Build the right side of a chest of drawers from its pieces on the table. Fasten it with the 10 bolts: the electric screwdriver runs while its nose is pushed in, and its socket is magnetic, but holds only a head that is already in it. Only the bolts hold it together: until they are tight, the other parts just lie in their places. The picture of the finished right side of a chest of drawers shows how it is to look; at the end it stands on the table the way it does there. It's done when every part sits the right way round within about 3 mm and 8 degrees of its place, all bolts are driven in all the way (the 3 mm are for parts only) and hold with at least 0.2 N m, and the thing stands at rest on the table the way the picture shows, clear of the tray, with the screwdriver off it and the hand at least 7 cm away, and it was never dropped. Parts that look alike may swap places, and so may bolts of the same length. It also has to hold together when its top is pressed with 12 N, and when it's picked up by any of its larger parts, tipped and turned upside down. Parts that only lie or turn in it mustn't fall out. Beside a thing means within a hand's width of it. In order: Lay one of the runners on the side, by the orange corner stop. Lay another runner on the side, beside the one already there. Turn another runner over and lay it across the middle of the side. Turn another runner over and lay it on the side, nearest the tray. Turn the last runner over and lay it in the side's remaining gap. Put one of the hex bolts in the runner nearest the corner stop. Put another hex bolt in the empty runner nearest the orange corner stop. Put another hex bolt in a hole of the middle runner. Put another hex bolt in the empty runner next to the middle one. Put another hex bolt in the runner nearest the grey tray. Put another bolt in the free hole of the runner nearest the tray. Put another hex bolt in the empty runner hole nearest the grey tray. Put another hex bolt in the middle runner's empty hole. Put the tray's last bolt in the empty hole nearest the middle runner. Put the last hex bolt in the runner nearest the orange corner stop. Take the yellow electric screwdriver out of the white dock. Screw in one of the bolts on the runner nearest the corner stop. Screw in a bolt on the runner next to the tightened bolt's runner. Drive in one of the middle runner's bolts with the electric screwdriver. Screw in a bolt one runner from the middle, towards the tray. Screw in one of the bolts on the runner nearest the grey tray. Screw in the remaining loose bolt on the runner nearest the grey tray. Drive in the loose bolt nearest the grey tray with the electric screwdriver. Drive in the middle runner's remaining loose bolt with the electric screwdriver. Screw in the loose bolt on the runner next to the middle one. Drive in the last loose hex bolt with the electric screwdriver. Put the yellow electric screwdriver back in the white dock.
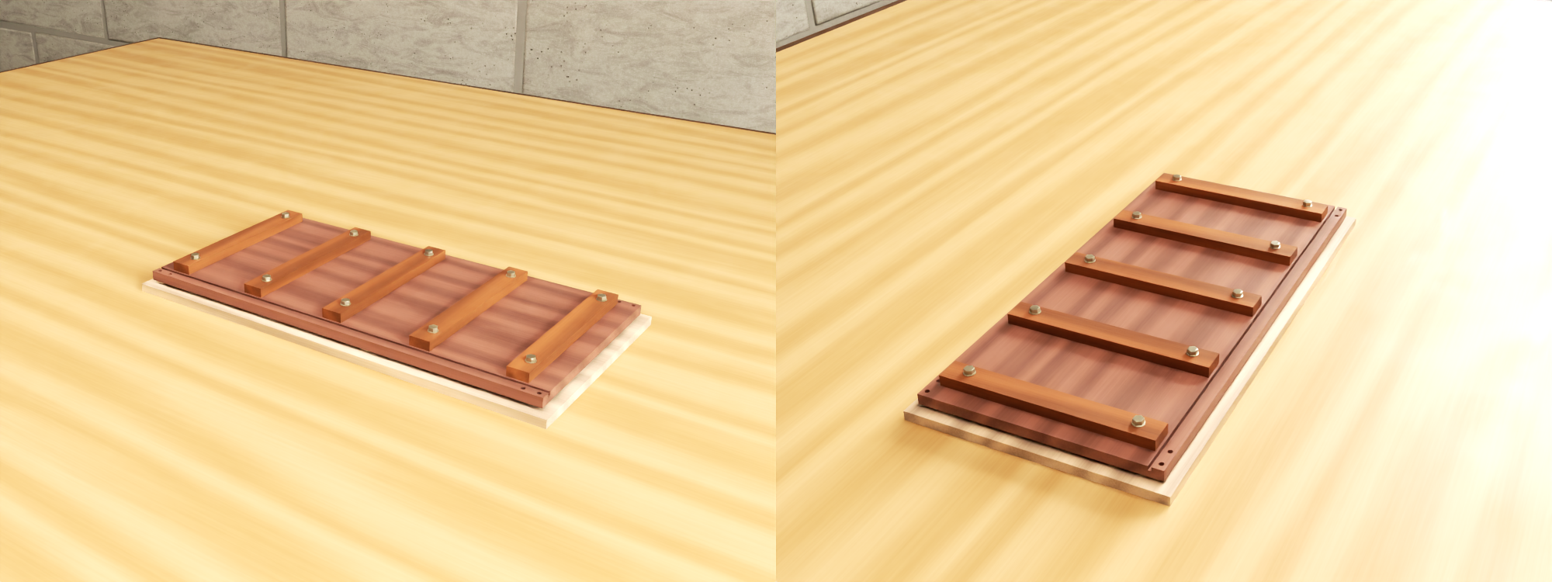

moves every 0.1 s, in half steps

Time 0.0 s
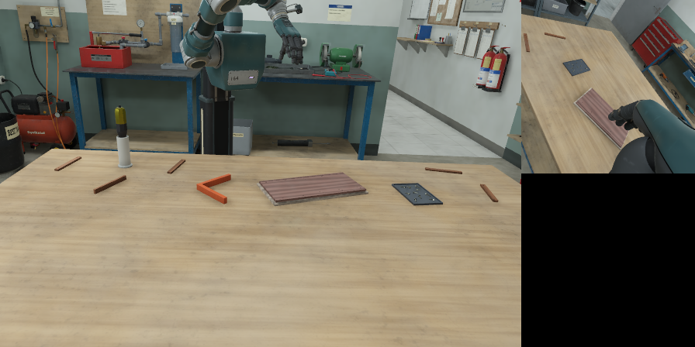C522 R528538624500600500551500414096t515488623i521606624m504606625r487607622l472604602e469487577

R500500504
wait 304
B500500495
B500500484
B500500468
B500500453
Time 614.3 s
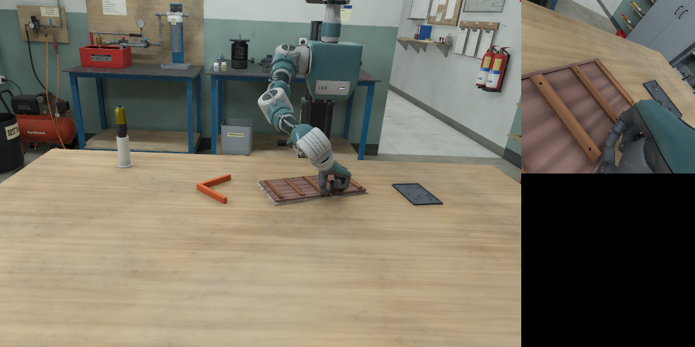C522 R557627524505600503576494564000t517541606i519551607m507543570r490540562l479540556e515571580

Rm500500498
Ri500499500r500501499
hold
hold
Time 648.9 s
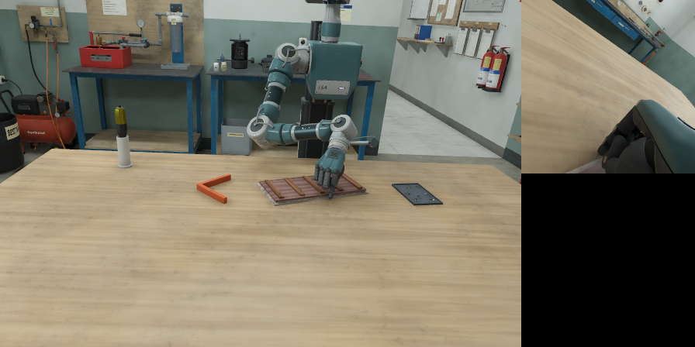C522 R557625521491598481458479412000t521544580i517548624m507543574r490540566l478538559e506601601

R502504500
hold
R502504500
hold
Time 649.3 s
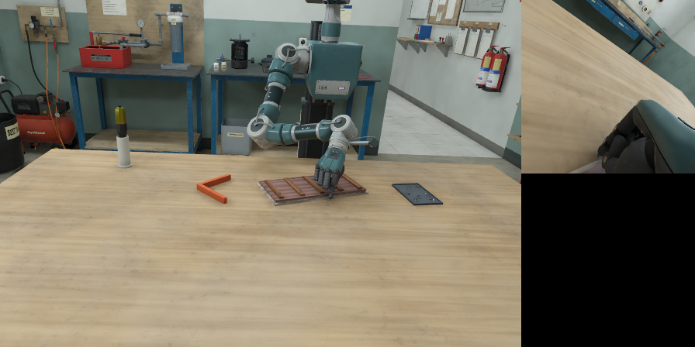C522 R557625521491598481458479412000t521544580i517547624m507543574r490540566l478538559e506601601

R504504500
hold
R504504500
R502500500i500501500
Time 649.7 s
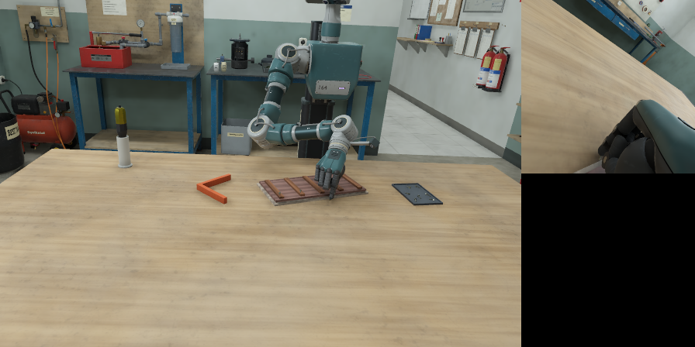C522 R557625520491598481458479412000t521544580i517547624m507543574r490540566l478538559e507601601

R502496502
R500492502
R500490504
R500492506
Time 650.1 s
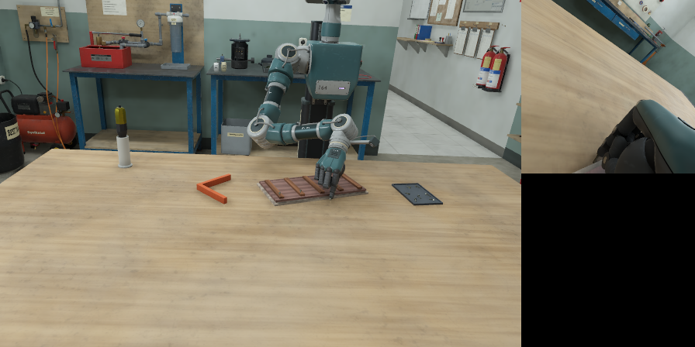C522 R557624520491598481458479412000t521544580i518546624m507543574r490540566l478538559e506601601

R501496508i500502501
hold
hold
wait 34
R502498502
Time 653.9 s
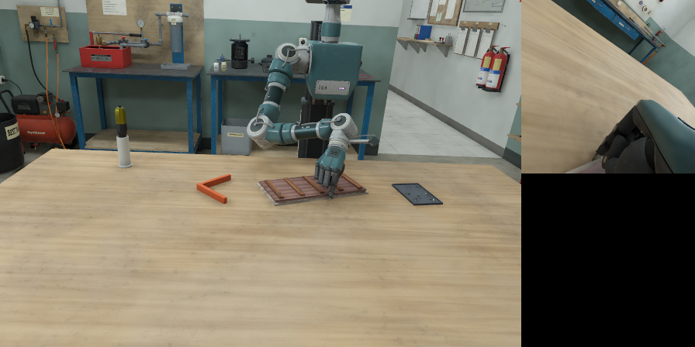C522 R557624521491598481458479412000t521544580i518548625m507543574r490540566l478538559e506601601

R498482502
R494464504
R483454509
R473456516e470486498
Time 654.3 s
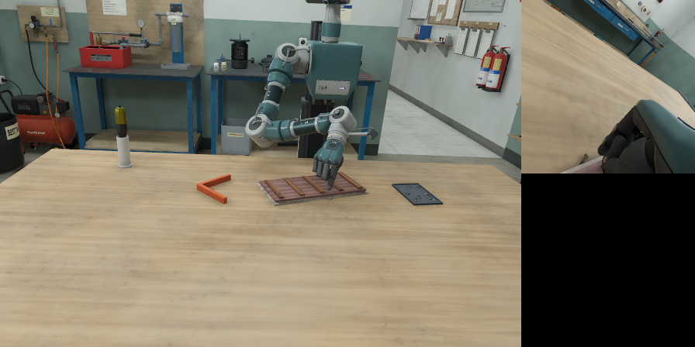C522 R555617522491598481458479412000t521544580i518548625m507543574r490540566l478538559e505600600

R465464518
R467470518
R481480511
R492490507
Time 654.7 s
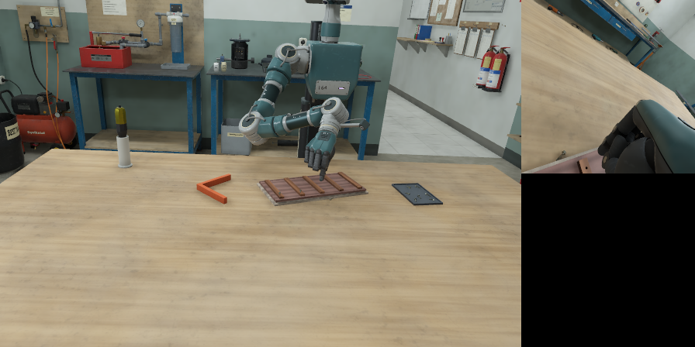C522 R549612525491598481458479412000t521544580i518548625m507543574r490540566l478538559e499598601

R500498502
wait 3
Rt500500503i499504501
Rt499498519i497519504
Rt497480539i497537504
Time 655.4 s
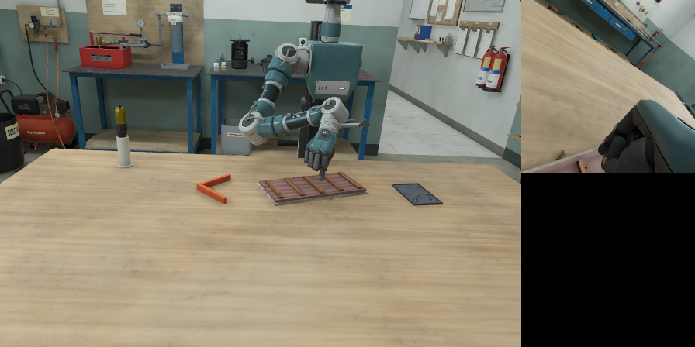C522 R549612525491598481458479412000t521544585i517552626m507543574r490540566l478538559e499598601

Rt495451540i498548500l501500500
Rt495447524i500541495
Rl501501500
Rt499485498
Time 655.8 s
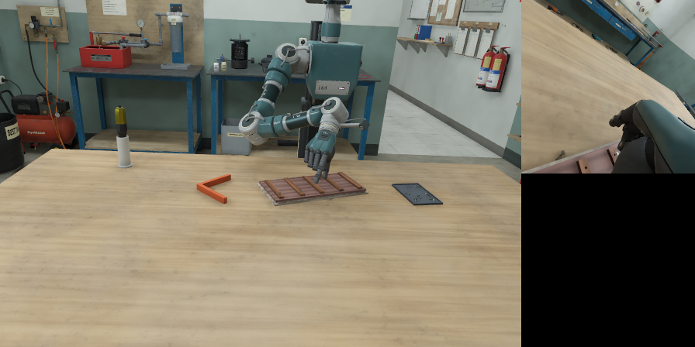C522 R549612525491598481458479412063t515494624i515600626m507543574r490540566l478539559e499598601

Rt500495499
Rt500497500
hold
hold
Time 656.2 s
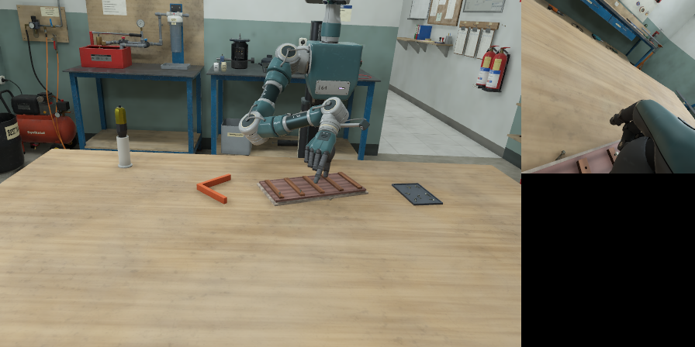C522 R549612525491598481458479412070t515487623i515601625m507543574r490540566l478539559e499598601

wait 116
R502498502
hold
hold
hold
hold
hold
hold
Rt500502501i500502500
Rt501519502i499490502
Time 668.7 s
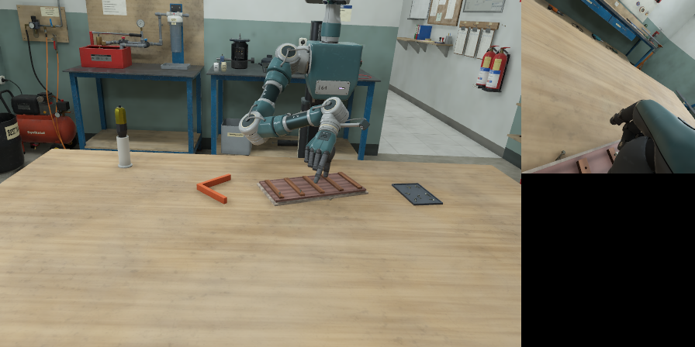C522 R549612525491598481458479412069t515489623i515602625m507543574r490540566l478539559e499598601

Rt504545490i500467504
Rt506555464i501455501
Rt506540458i503457497l499499500
Rt493506461i502475496
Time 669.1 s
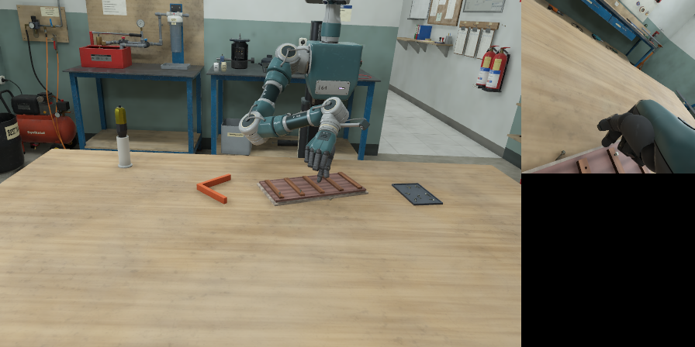C522 R549612525491598481458479412000t538574606i515561628m507543574r490540566l478539560e499598601

Rt487476475i502485496
Rt484472478i502488497
hold
Rt488468474
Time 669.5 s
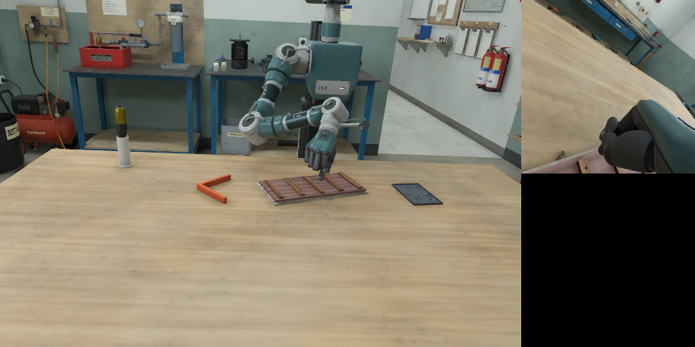C522 R549612525491598481458479412000t530564589i518544623m507543574r490540566l478538560e499598601

Ri500501500
Rt493488495i498510504
Rt492488494i498512505
Rt493490495i497516507
R512504499t493490496
R524512496t492488497i497517508
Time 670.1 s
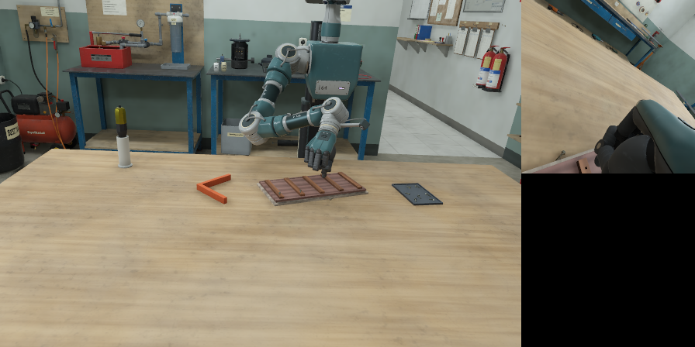C522 R549612525491598481458479412000t530556587i520531617m507543574r490540566l477538559e499598601

R536530492t493491495
R538546491t492489494
R532548492t493491496
R522538497i498513506
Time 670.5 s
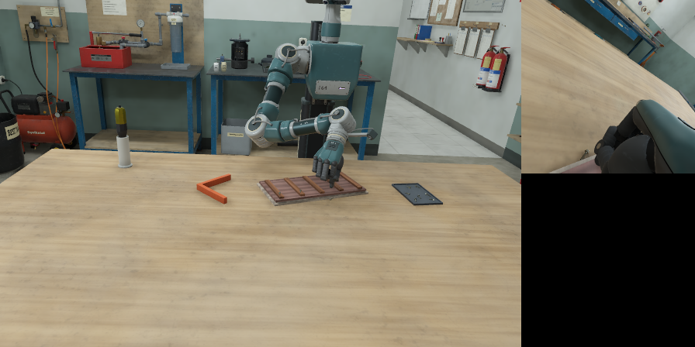C522 R556620523491598482458479411000t530555587i520532618m507543574r490540566l477538559e505600601

R510520497t493491495i497515507
Rt493491496i498513506
R502500502i497515506
Rt493492495
Ri497514506
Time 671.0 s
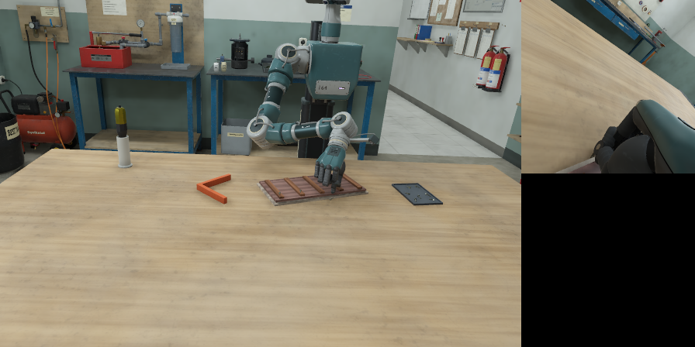C522 R557623522491598481458479412000t530554587i520534619m507543574r490540566l477538559e506601601

Rt493492497i497514506
Rt493492496
Ri497514506
hold
Rt493492497
Rt493492496
hold
hold
Rt493492497
Rt493492496
hold
hold
Rt493492497
Rt493492496
hold
hold
Rt493492497
Rt493492496
hold
hold
Rt493492497
Rt493492496
hold
hold
Rt493492497
Rt493492496
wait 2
Rt492490497
Rt492491495
hold
Rt492491494
Rt492490497
Rt492491495
Rt492491497
Rt492491494
Rt492491495
Rt492491497
Rt492492495
hold
Rt492491497
Rt492492494
Rt492491495
R500500500t492491497
R500502496t492492494
R497504492t492492495
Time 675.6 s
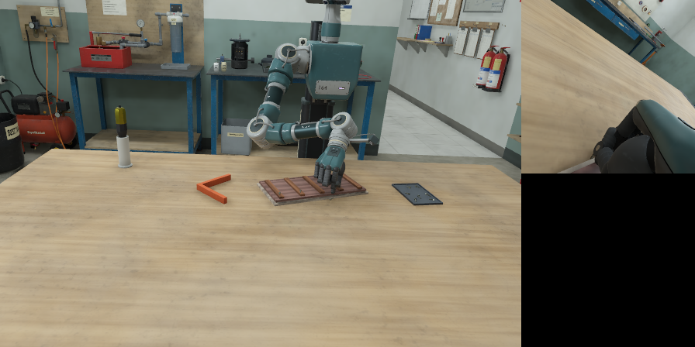C522 R557623522491598481458479412000t529552586i520533618m507543574r490540566l477538559e506601601

R502498502t492491497i497516507
R502498506t493494495
Ri498513506
Rt495498494i499508503
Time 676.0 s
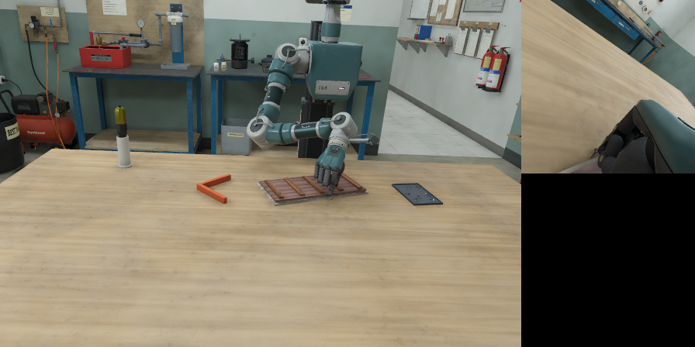C522 R557623522491598481458479412000t523545582i517548625m507543574r490540566l477538559e506601601

Rt498499497
hold
Rt499499499
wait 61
R502500502
R504502504
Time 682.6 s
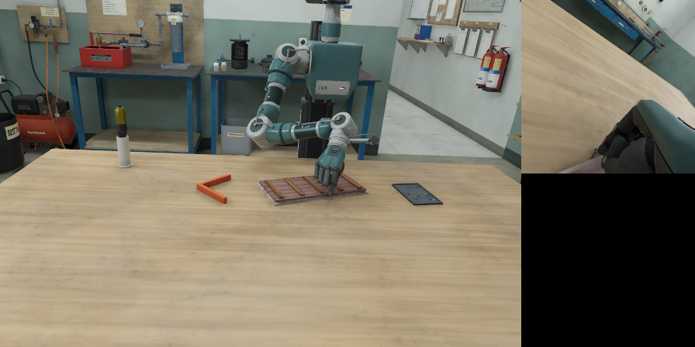C522 R557623522491598481458479412000t521544580i518548625m507543574r490540566l477538559e506601601

R504504504
R504504504
R502504502
R502504502
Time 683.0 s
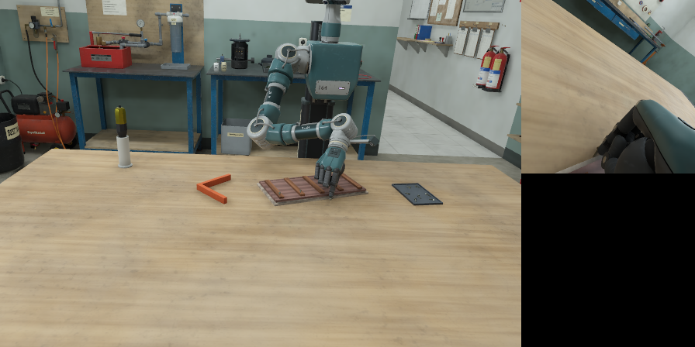C522 R557624522491598481458479412000t521544580i518548625m507543574r490540566l477538559e506602602

R502506502
hold
R502504502
R502498502
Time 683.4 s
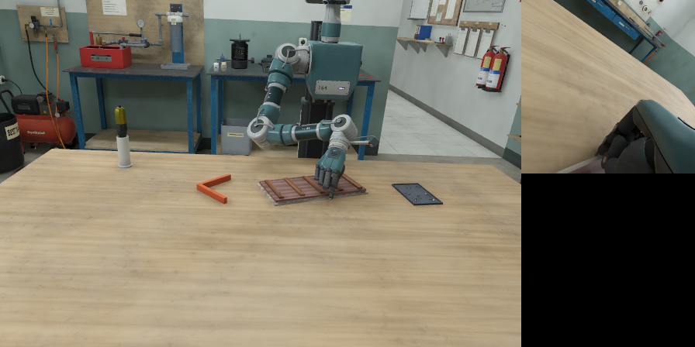C522 R557625522491598481458479412000t521544580i518548625m507543574r490540566l477538559e506602602

R500500502i500499500
hold
hold
hold
R502498502i499501500
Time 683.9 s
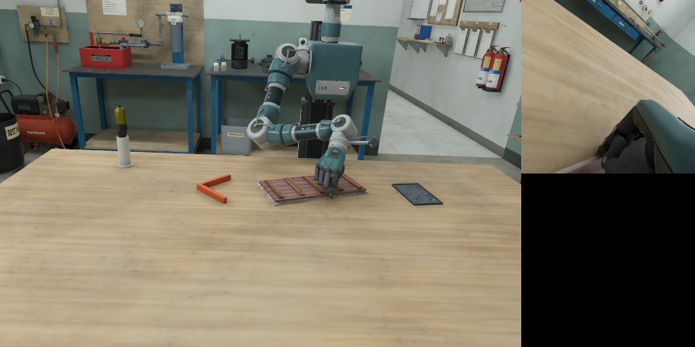C522 R557625522491598481458479412000t521544580i518546624m507543574r490540566l477538559e506602602

hold
hold
Ri500502501
Ri499503501
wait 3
